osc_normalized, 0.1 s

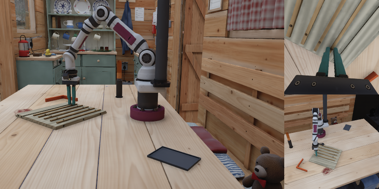R 385 -155 796, 0 0 -100, 97 -25 0, 11. Camera 188 1221 1149, -13 -97 -22, -99 12 2

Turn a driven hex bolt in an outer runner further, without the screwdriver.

[0.000, 0.000, 0.000, 0.000, 0.000, -0.097, 0.72]
